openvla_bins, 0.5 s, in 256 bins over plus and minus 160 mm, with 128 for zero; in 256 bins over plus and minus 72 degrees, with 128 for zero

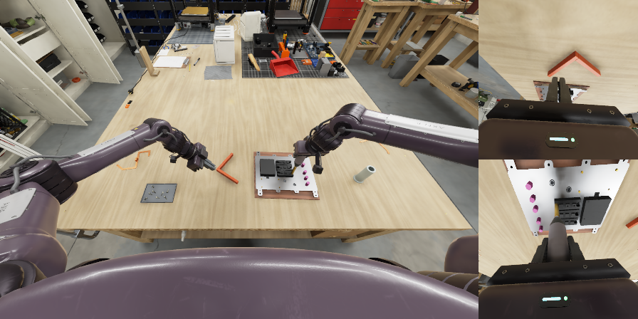R 261 -18 677, -1 23 97, -100 0 -1, 36. L -122 34 724, 55 48 68, 0 -82 57, 3. Base. Head 0 55. Camera 718, 0 -57 -82

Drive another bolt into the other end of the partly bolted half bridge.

128 122 120 128 128 128 0 128 128 128 128 128 128 0 128 128 128 128 128
